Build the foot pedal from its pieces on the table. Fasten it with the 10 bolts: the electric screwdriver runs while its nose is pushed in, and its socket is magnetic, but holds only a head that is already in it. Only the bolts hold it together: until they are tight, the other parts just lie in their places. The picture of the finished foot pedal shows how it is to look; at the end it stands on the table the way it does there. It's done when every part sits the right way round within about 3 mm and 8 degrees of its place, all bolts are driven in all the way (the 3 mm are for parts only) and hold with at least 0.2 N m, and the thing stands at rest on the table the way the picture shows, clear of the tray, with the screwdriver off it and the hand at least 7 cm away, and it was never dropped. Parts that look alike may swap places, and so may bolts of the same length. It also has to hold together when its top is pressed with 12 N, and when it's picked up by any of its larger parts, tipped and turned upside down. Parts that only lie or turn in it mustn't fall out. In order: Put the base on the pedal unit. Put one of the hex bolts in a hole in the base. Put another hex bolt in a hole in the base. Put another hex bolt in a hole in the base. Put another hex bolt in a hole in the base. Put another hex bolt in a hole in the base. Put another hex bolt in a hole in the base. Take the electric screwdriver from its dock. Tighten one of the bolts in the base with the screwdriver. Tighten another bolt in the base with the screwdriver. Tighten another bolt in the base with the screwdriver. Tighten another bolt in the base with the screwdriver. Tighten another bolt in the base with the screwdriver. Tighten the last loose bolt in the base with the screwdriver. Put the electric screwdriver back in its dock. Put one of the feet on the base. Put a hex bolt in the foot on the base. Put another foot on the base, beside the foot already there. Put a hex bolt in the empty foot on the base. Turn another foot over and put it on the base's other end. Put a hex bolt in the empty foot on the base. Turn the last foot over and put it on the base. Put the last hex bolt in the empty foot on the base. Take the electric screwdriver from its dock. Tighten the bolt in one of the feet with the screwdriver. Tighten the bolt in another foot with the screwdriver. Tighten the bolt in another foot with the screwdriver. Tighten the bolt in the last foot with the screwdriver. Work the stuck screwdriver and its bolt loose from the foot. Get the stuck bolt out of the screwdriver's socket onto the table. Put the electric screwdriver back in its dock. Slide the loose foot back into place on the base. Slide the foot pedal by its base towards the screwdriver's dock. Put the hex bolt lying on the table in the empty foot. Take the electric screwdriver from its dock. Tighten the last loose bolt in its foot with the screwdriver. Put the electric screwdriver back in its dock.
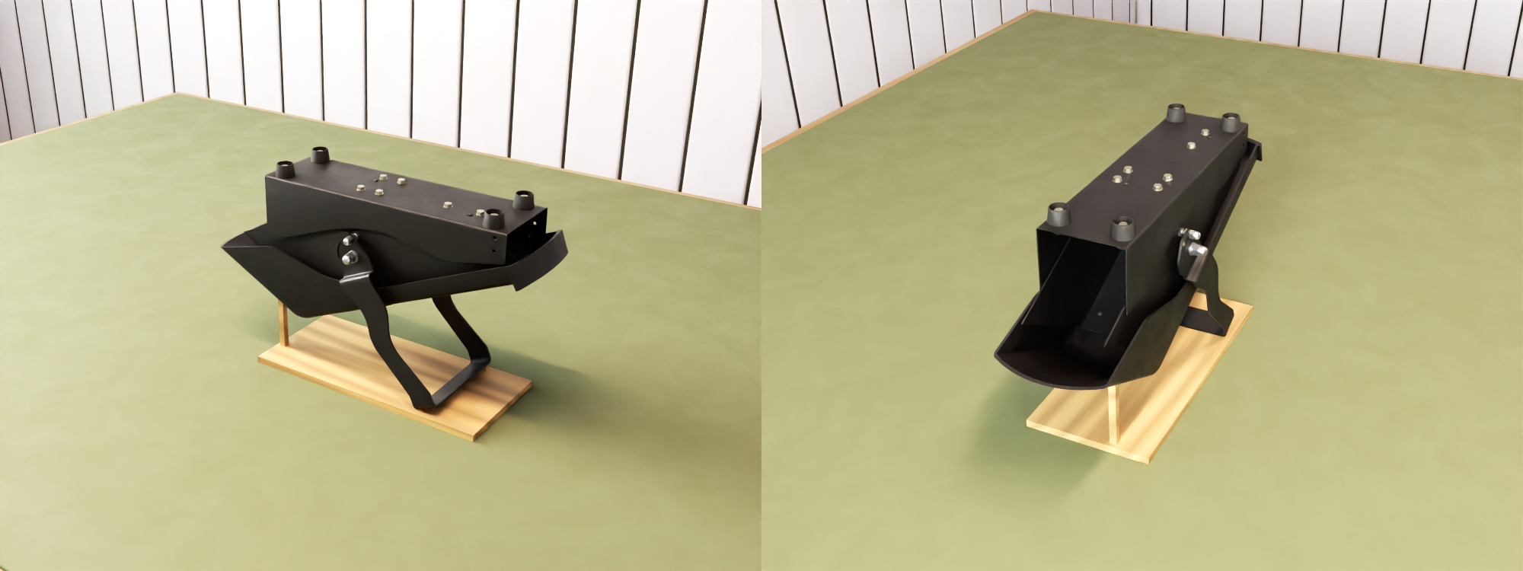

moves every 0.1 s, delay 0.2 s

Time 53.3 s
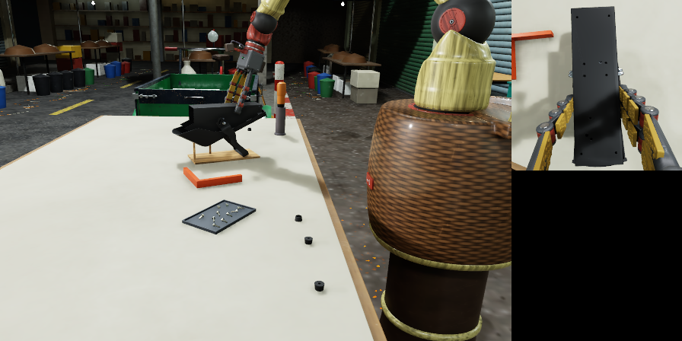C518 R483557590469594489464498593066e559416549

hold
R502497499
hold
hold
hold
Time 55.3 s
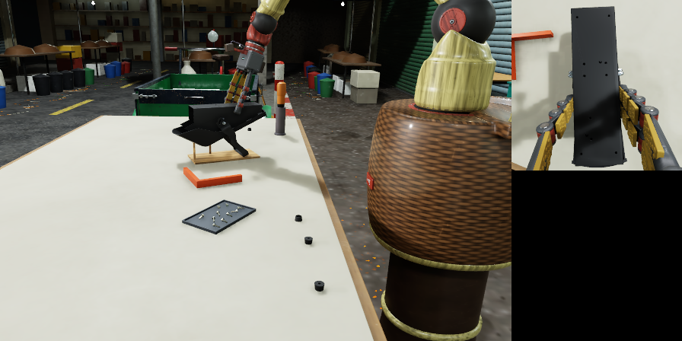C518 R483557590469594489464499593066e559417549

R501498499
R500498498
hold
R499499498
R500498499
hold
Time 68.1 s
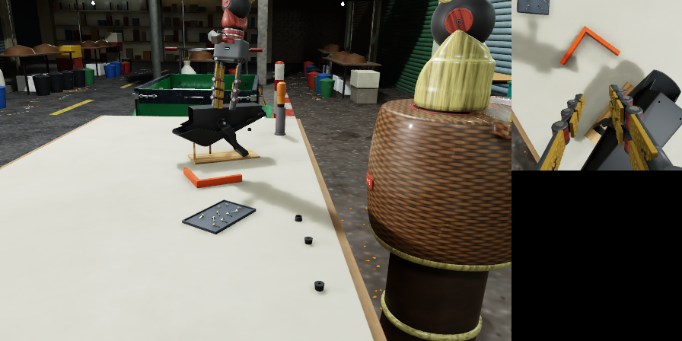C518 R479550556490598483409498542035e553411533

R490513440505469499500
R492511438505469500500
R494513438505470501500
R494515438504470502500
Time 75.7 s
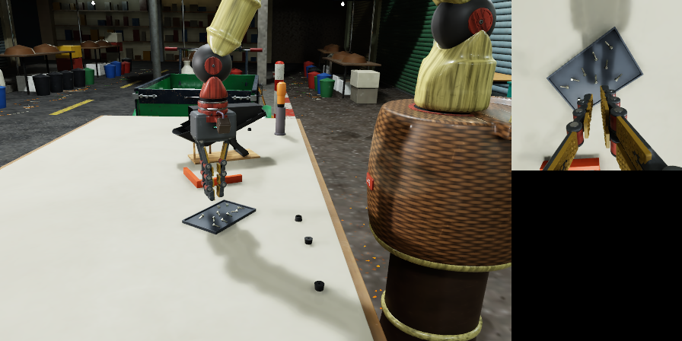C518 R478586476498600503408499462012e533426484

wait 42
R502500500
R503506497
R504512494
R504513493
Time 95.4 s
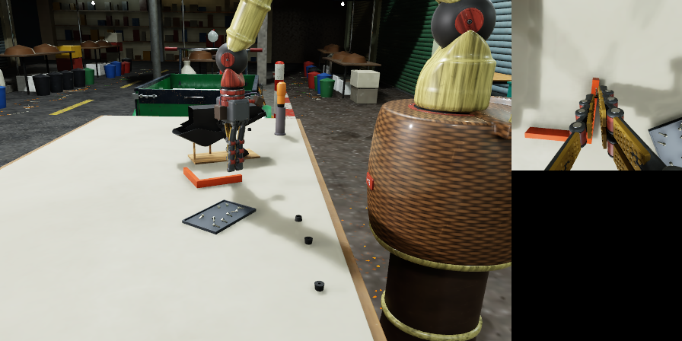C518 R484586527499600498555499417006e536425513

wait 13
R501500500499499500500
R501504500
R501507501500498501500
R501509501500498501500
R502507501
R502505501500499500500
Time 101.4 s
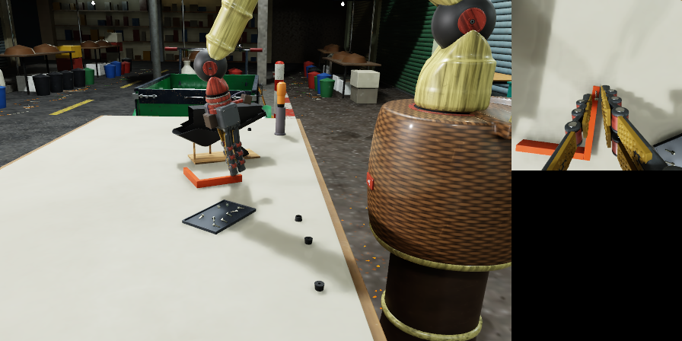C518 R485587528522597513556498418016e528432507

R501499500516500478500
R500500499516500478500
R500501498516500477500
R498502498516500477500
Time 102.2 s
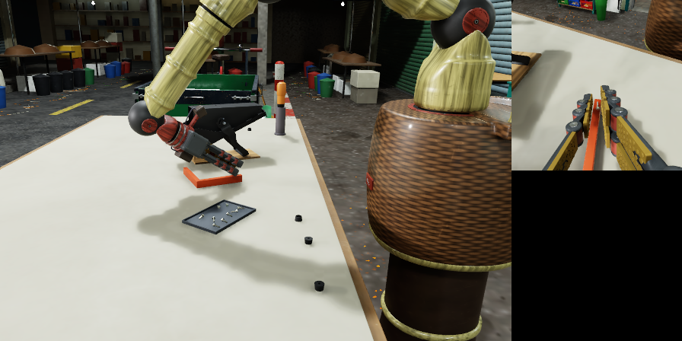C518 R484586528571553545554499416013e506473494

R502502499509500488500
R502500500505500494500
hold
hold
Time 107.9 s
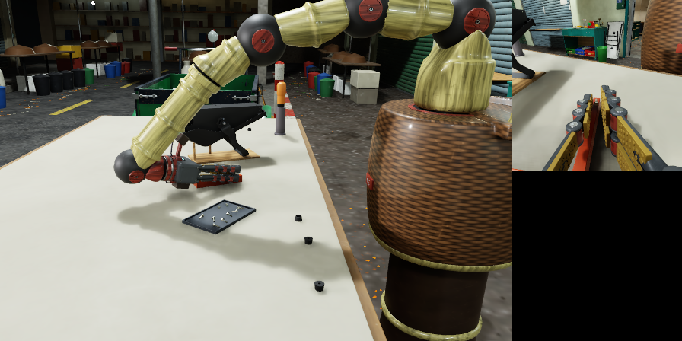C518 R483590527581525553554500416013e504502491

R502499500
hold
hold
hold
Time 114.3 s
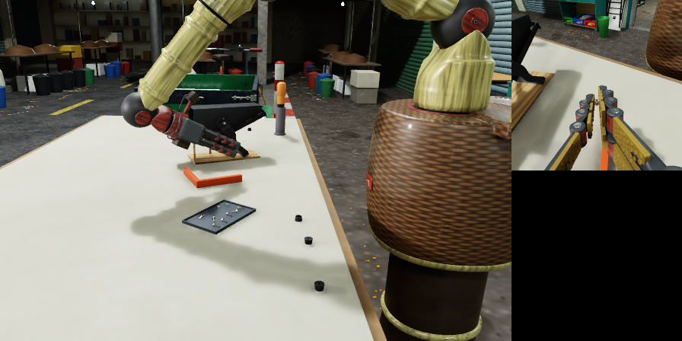C518 R482573533572552547555499417006e508464497

R497454525484498521500
R497456527484498521500
R496458533483497520500
R494463537483496520500
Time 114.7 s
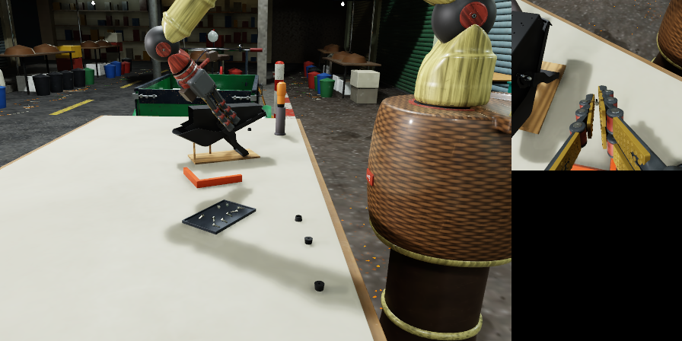C518 R481556542551579535558498419006e523431506

R492475546484495519500
R489484552485495518500
R488492558486494515500
R486495560487494513500
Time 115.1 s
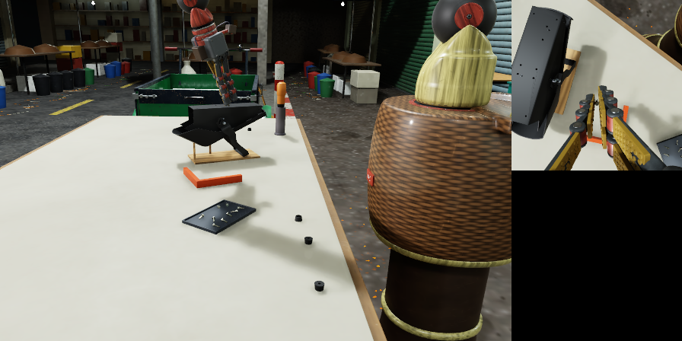C518 R478543557525595516564496423006e541413517

R486498558490494511500
R486501553492494509500
R489505541495494507500
R491508529497496505500
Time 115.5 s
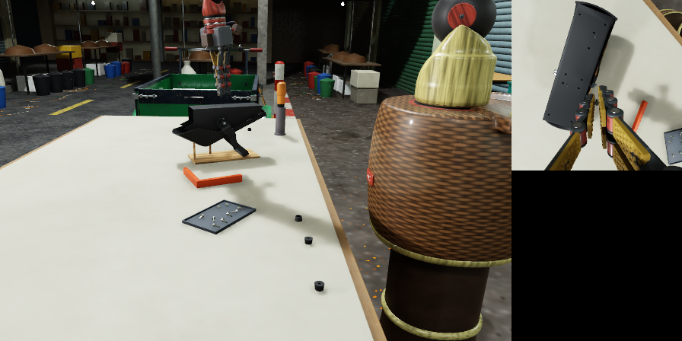C518 R473541580507600499570495429006e546414534

R495510515499498502500
R498509506500499501500
R500506500
hold
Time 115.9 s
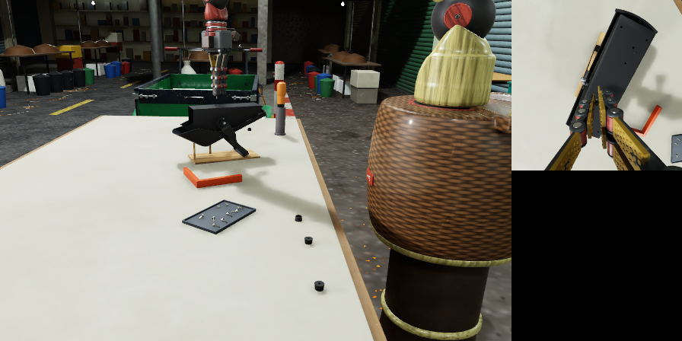C518 R469545594500600493574495433006e544421543

hold
hold
hold
hold
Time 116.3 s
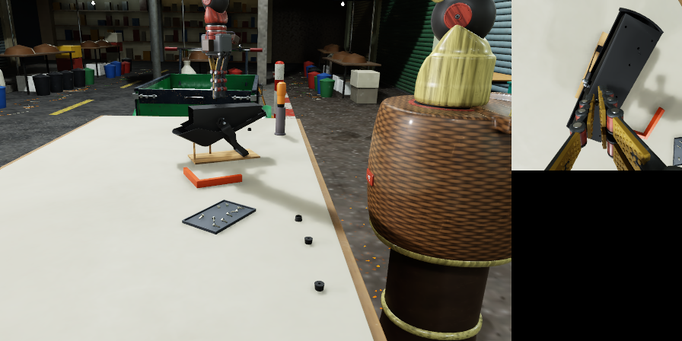C518 R468547594500600494575496434006e544422544

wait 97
R500500498
R500503497
R500504497
R500503498
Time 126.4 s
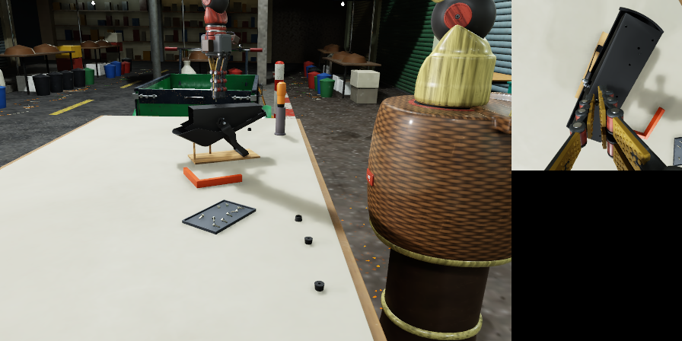C518 R468547594500600493575496434006e543422544

R500501499
R501501499
R501501498
R501501498
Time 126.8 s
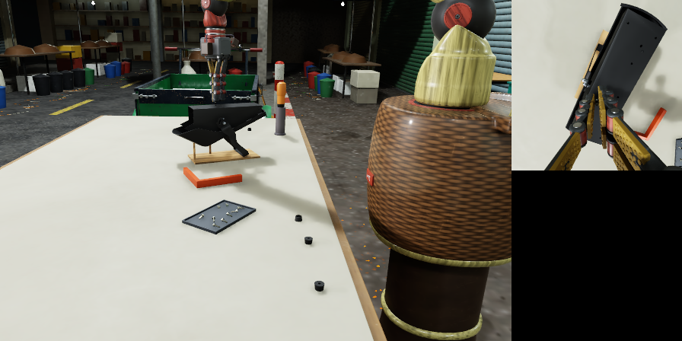C518 R468549593500600494575496434006e543423544

hold
R501500499
R501500499
R501501499
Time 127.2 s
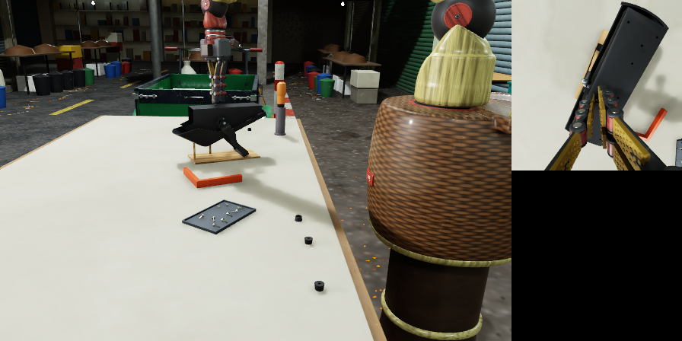C518 R468550593500600494575496434006e542424544

R501500499
R501501499
hold
hold
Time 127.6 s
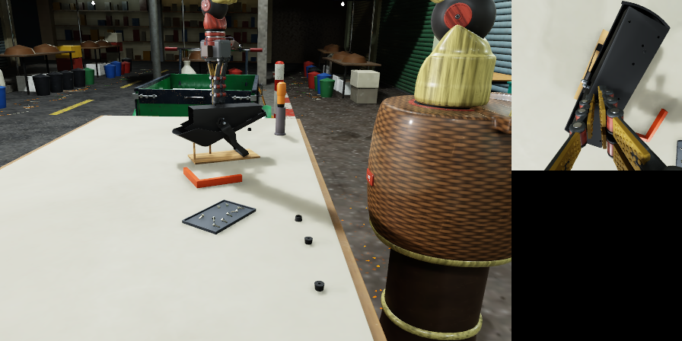C518 R468551593500600494575496434006e542424544

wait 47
R501499498
hold
R500500499
R500501499
hold
R501500498
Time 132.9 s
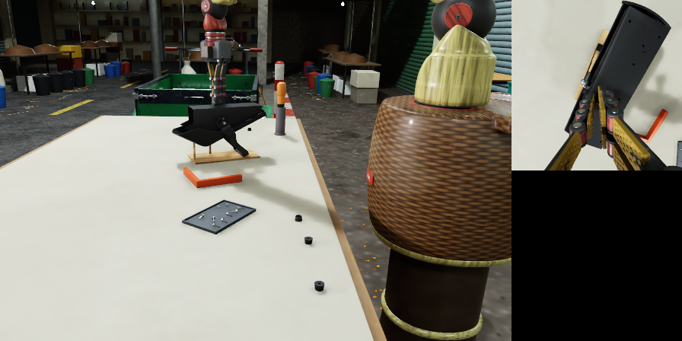C518 R468552593500600494575496434006e542424544

hold
hold
R501500499
hold
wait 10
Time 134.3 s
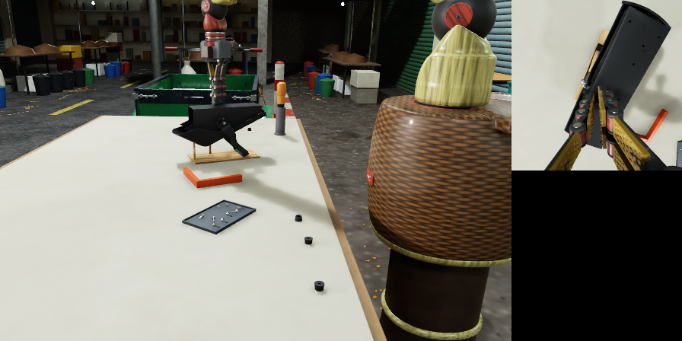C518 R468552593500600494575496434006e542424544

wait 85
R501499499500500500514
R501499499500500500505
hold
hold
hold
R501497498
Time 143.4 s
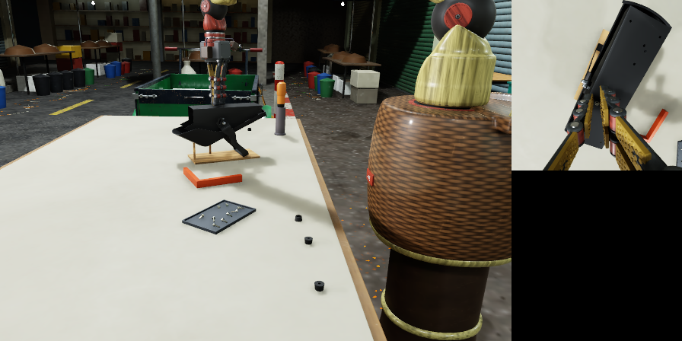C518 R467552593500600493575495434015e542425545

R501495498
R501491498
R502487498500501500500
R502484493500504500500
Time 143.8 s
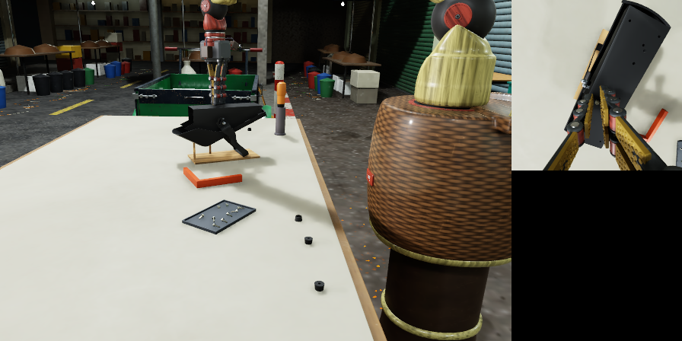C518 R467551593500600493575495434011e542424544

R501484485500508500500
R501487472501514500504
R501490460501520500500
R501494451501524500500
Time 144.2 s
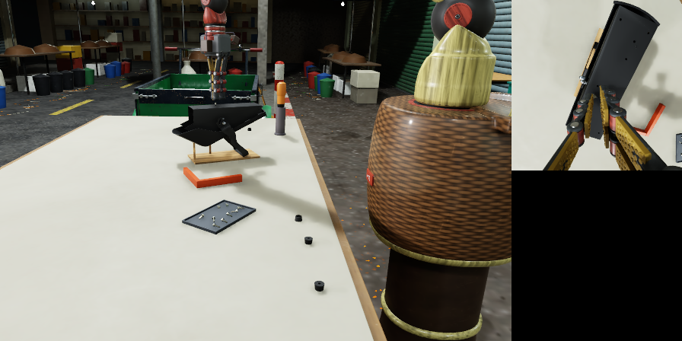C518 R468547591500600493571496430011e544421542

R500497447500527500500
R501499446500528500497
R502498445500528500500
R504498444500528500500
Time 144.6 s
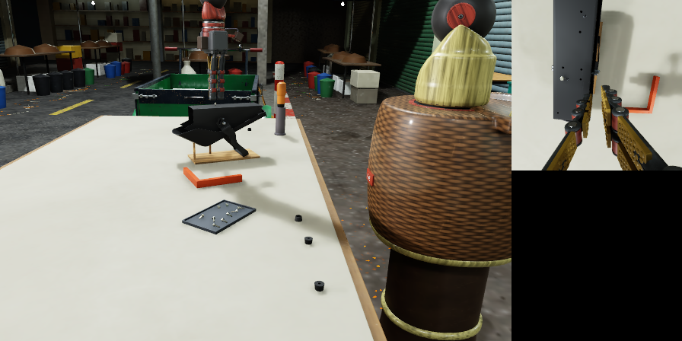C518 R468545573498600495546497411015e546414532

R504497444499529500507
R504497444499529500500
R504498444499529500500
R504499444499528499500
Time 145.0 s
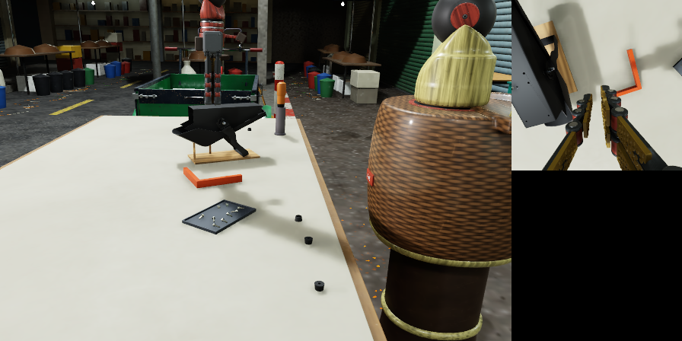C518 R469544552496600498509498400011e548409521

R505499445499528499500
R505502447500529499500
R505506448500529500500
R505514450499529500500
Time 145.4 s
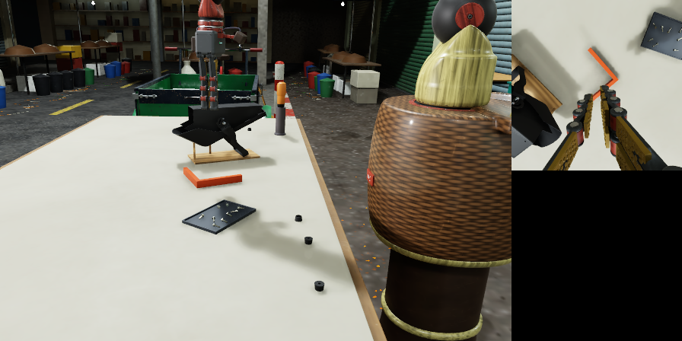C518 R471544529496600499470498405012e549405510

R506523453499529500500
R505531456499529500500
R505535458499528500500
R506536459499528500500
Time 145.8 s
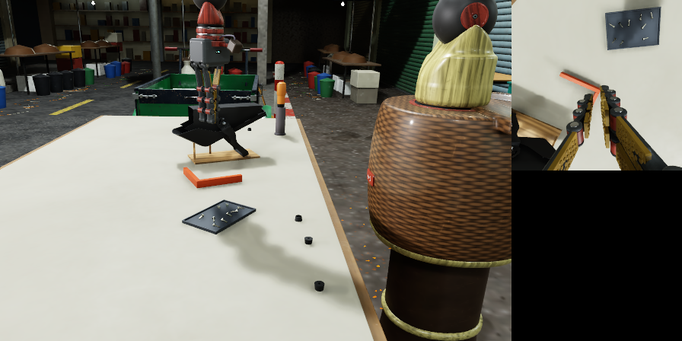C518 R474550508496600502435499424012e548406501

R507536460499529500500
R507536459499529500500
R506536458499528500500
R506534459499526500500
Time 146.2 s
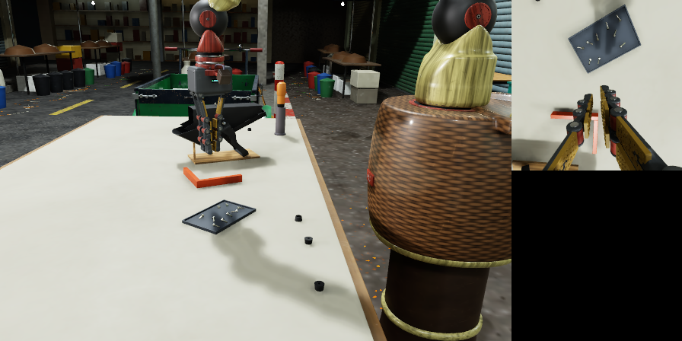C518 R476565490498600503411499455012e541413492

R506532463499524501500
R505525472499519501500
R505519482499512501500
R503510491499506501500
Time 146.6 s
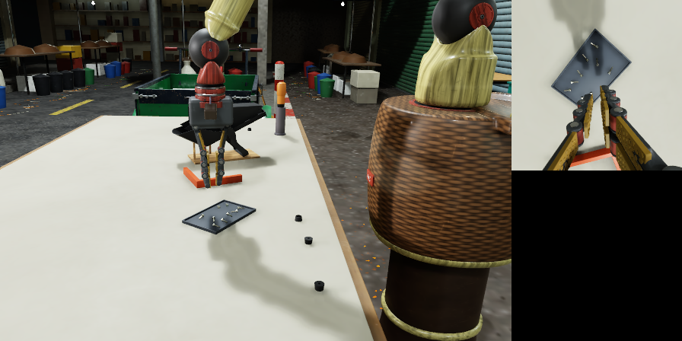C518 R477579473499600504400500490012e535422482

R502504497
R500499501499501500500
hold
hold
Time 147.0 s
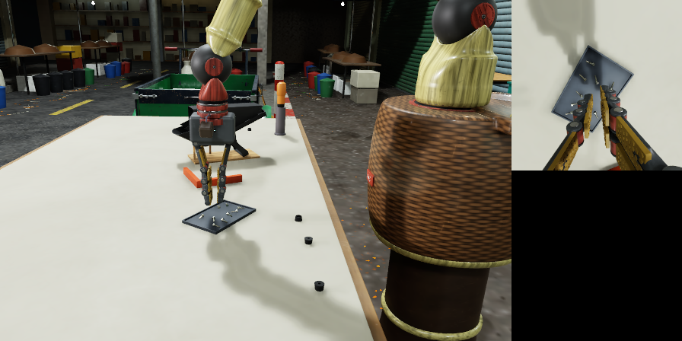C518 R479585467499600504400499502012e533426479

hold
hold
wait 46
R501502499
R501509495
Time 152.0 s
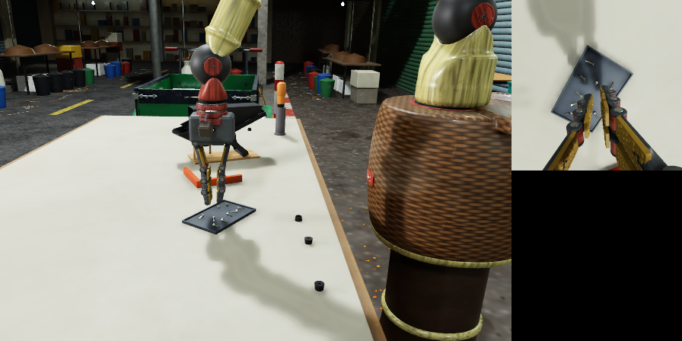C518 R478585468499600503400499502012e532426479

R501514493
R500513493
R501509496
R501506499
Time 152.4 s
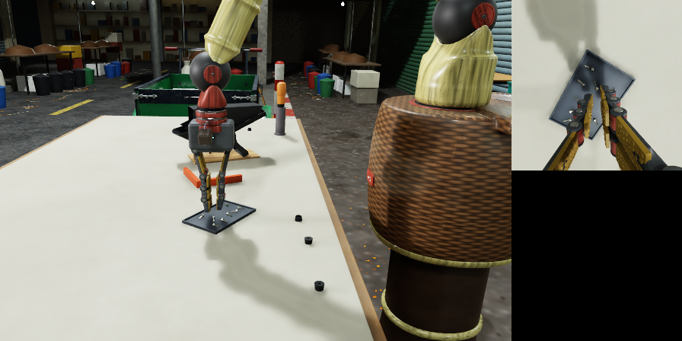C518 R478589465500600503400500502012e531429478

R502505501
R501505501
R501504501
R501503501
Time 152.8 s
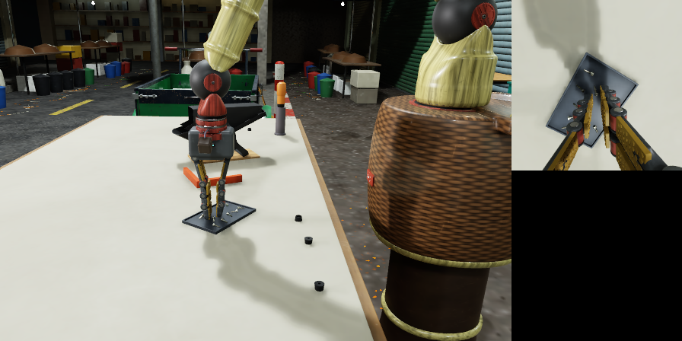C518 R478593465499600503400499502012e529432477

R501501501
hold
hold
hold
hold
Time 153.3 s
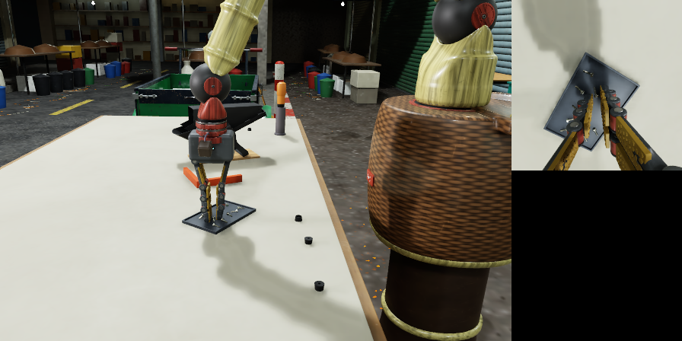C518 R478594465499600503400499502012e528433477

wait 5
R501499500500500500494
R501499500500500500494
R501499500500500500494
R501499501500500500488
R501497501
R501499501
hold
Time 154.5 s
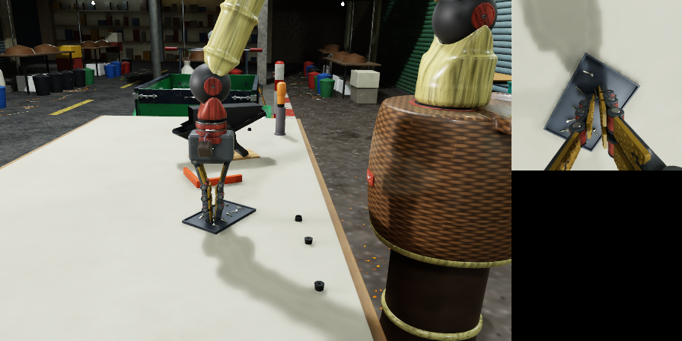C518 R478594465499600503400499502007e528433477

hold
hold
hold
hold
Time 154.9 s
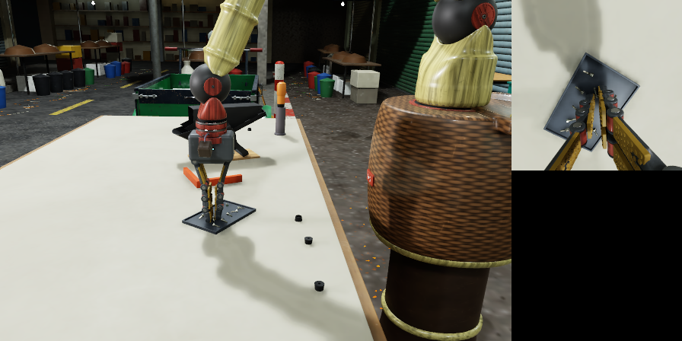C518 R478594465499600503400499502006e528433477

R501497501
R501494501
R501490501
R501487501
R501487501
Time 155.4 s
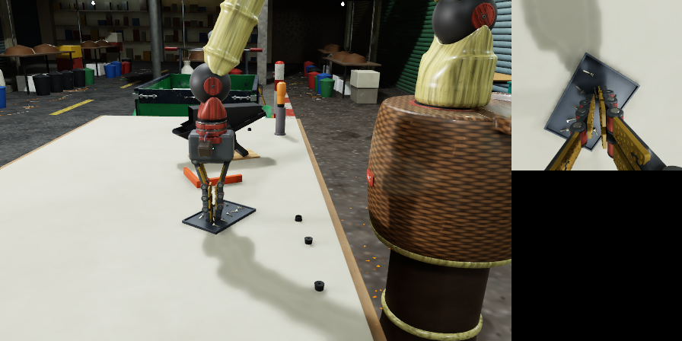C518 R478594465499600503400499502006e529433477

R501489500
R501493500
hold
hold
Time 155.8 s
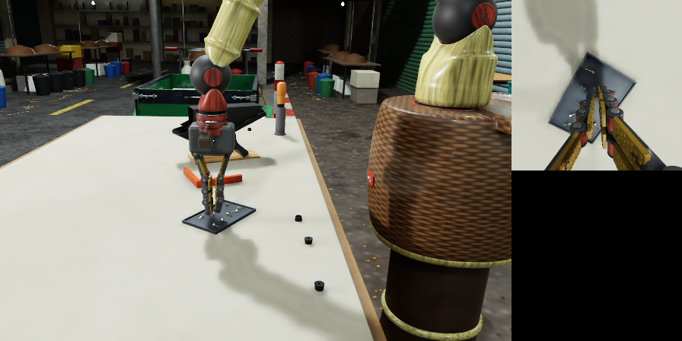C518 R478590465499600503400499502006e530430477

hold
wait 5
R501497503500498500500
R501494508500494500500
R502492516500487501500
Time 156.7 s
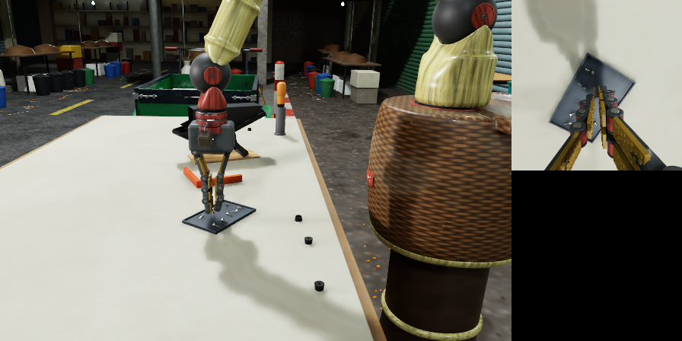C518 R478589465499600503400499502006e531429477

R503491526500477501500
R505492536500469500500
R505492543500463499500
R506495546500459499500
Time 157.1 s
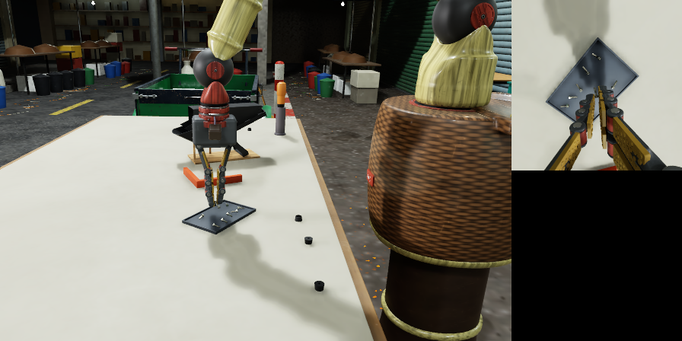C518 R479587472498600503402498479006e532427480

R505497546500457500500
R505497545501456500500
R506497545501456500500
R508498545501456500500
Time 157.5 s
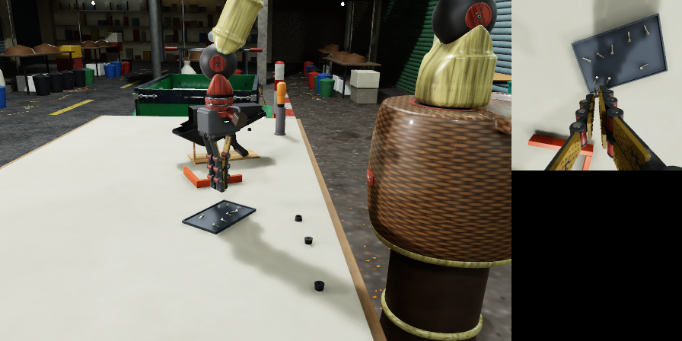C518 R480585491498600500428498430006e533425491

R509499546500456500500
R509499546500457500500
R507500545500458500500
R507501541501462500500
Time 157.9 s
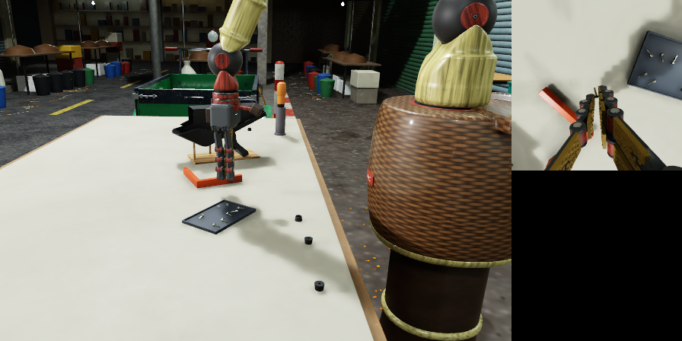C518 R483585510498600499481498402006e534424502

R505504534501468500500
R504506524501477501500
R503507514501486500500
R502506506501494500500
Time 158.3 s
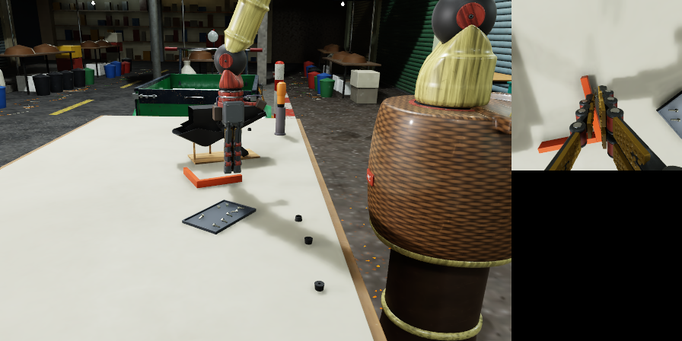C518 R484587526499600497529498404006e535425512

R501502502500498500500
R501500500
hold
hold
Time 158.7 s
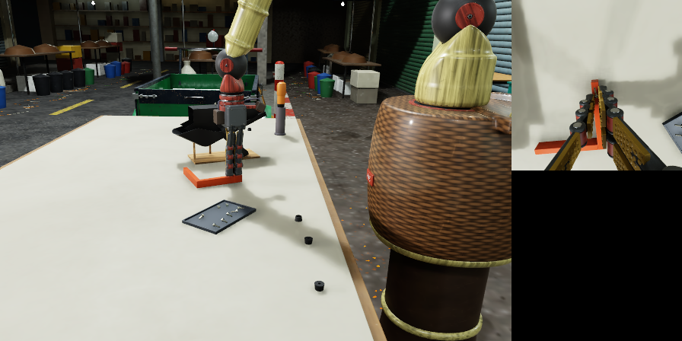C518 R484589528499600498538498407006e534427515

R501498500
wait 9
R500500499501501501500
R500500498
R501501498
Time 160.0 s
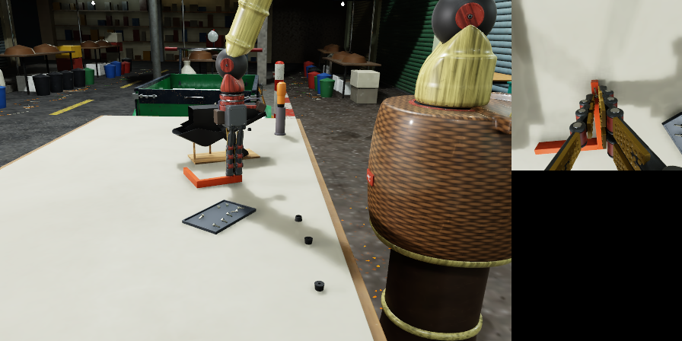C518 R484589528499600497537498407006e534427515

hold
hold
R501499500500500500514
R501499500500500500506
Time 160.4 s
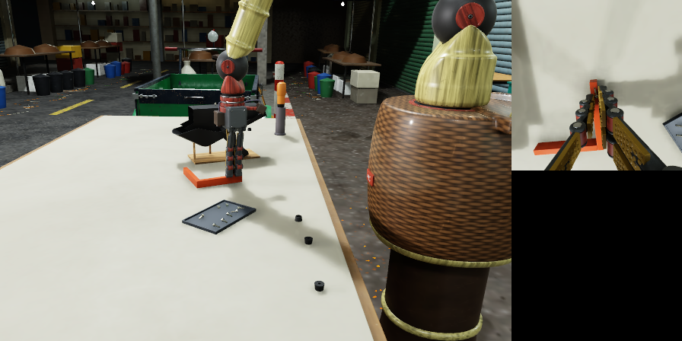C518 R484590528498600498537499407006e534427514

hold
hold
hold
hold
hold
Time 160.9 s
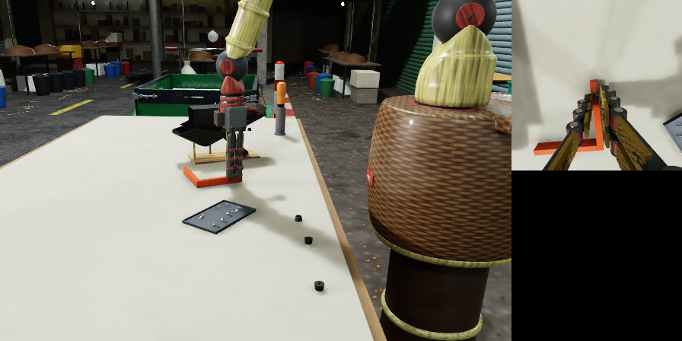C518 R484590528498600498537499407012e534427514

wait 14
R501497500
R501494500501500499500
R501492500502498494500
R502491500504495488500
R502493500507493483500
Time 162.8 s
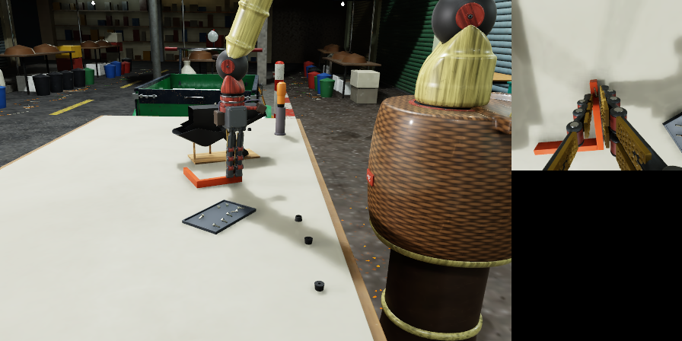C518 R484589528499600499536499407012e534427514

R502495501511492479500
R502496500513491476500
R502497500514490475500
R502497500514491476500
